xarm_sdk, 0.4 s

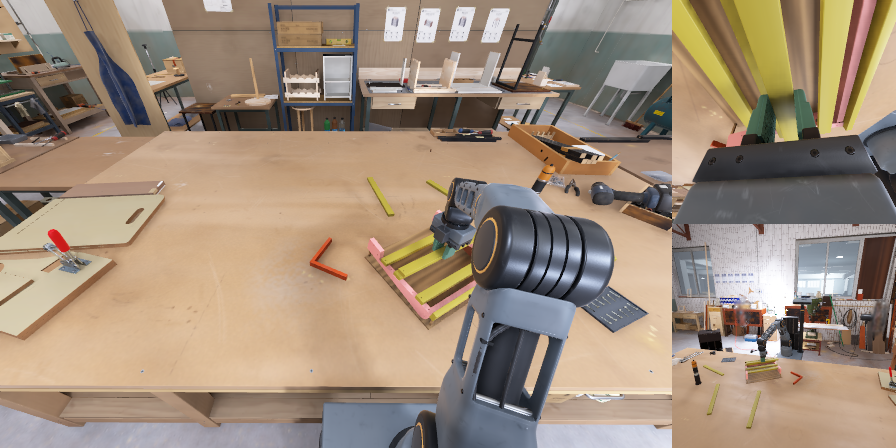R 513 -138 877, -1 0 -100, -87 -49 0, 26. Base. Camera 25 167 1383, 76 1 -65, 1 -100 0
arm.set_servo_cartesian([513.1, -137.7, 876.7, 179.8, 0.3, -60.5])
arm.set_gripper_position(235)
base.move(0.0, 0.0, 0.0)

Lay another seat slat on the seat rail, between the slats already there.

arm.set_servo_cartesian([516.0, -150.9, 850.4, 179.9, 0.1, -60.2])
arm.set_gripper_position(0)
base.move(0.3, 0.0, 0.0)
